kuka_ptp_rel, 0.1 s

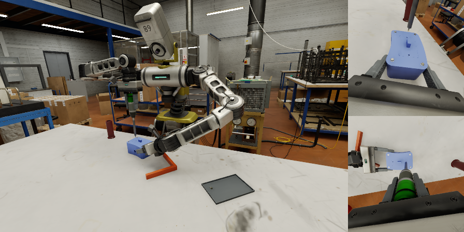R joints 99 24 -82 115 -78 97 -89, 336 -38 240, 1 -1 -100, 2 -100 1, 35. L joints 58 44 -91 92 -40 52 -99, 354 35 40, -31 -85 -42, -94 34 0, 81. Torso joints 370. Base. Camera 934 491 406, -86 -44 -28, -44 90 -5

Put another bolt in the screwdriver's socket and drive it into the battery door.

R: GRIP(24.5)
L: GRIP(71.1)
